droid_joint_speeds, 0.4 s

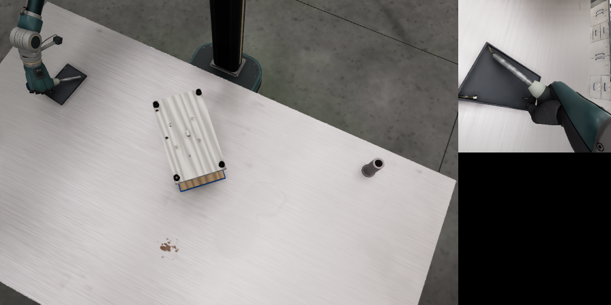R joints 60 62 -80 70 87 -41 -62, 593 -431 21, 19 -45 -87, 52 80 -30, 0, tips 35 64 102, 20 38 67, 5 37 67, -9 33 62, -22 32 59. Torso joints 693. Base. Camera 885 477 1310, -28 -13 -95, -44 90 1

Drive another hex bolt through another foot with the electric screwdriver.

[0.19, -0.17, -0.18, -0.03, -0.59, -0.49, 0.67, 1.00, 0.000, 0.000, 0.000, 0.000, 0.000, 0.000, 0.000, 0.000, 0.000, 0.000, 0.000, 0.000, 0.000, 0.000, 0.000, 0.000, 0.000, 0.000, 0.000]
